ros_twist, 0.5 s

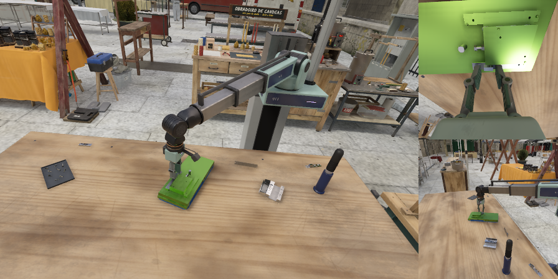R 619 -559 56, 0 0 -100, 94 -35 0, 30. Base. Camera 1267 -445 686, -82 2 -57, -3 100 8

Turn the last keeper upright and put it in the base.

twist: {linear: {x: -0.004, y: 0.006, z: 0.039}, angular: {x: 0.00, y: 0.00, z: 0.00}}
gripper: {position: 0.027}
cmd_vel: {linear: {x: 0.000, y: 0.000}, angular: {z: 0.000}}
